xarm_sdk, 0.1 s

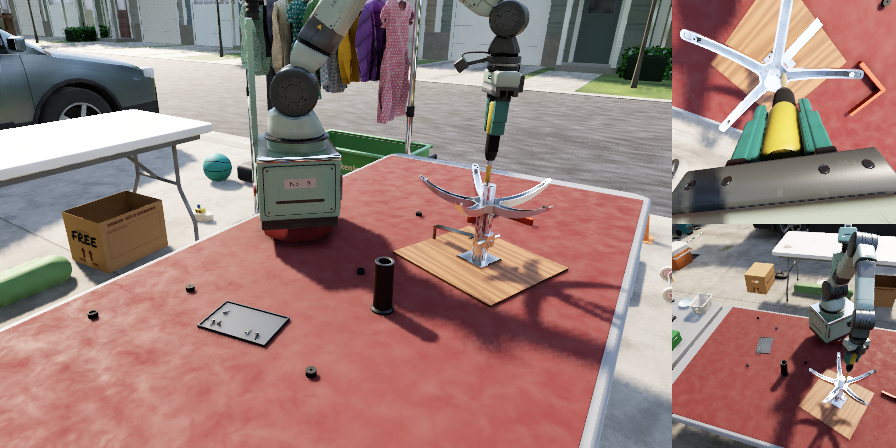R 417 -253 323, -1 -2 -100, 17 99 -2, 34. Camera -134 -1239 548, 18 90 -40, 98 -19 1
arm.set_servo_cartesian([417.1, -253.1, 322.6, -178.9, -0.3, 170.2])
arm.set_gripper_position(309)

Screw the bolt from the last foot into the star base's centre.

arm.set_servo_cartesian([416.3, -253.5, 323.2, -179.2, -0.5, 170.2])
arm.set_gripper_position(0)
